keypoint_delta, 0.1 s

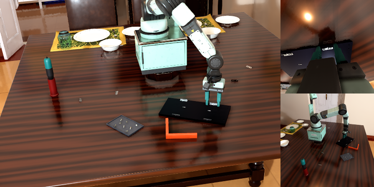R 289 924 1523, 0 100 0, 94 0 -35, 44. Camera 947, -3 49 87, 100 6 0

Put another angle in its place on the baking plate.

R500496500
